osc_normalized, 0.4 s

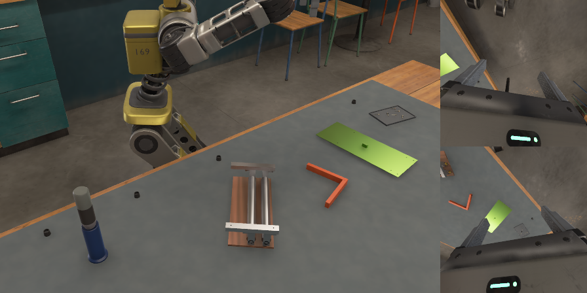R 463 -56 417, 0 1 -100, 0 100 1, 110. L 327 282 413, 0 0 -100, 0 100 0, 110. Base. Camera 78 -1294 785, 7 81 -59, 100 -8 1

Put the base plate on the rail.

[-0.006, -0.040, -0.001, -0.001, 0.004, -0.021, -1.00, 0.025, -0.031, -0.002, 0.000, 0.004, -0.021, -1.00, 0.060, 0.000, -0.031]
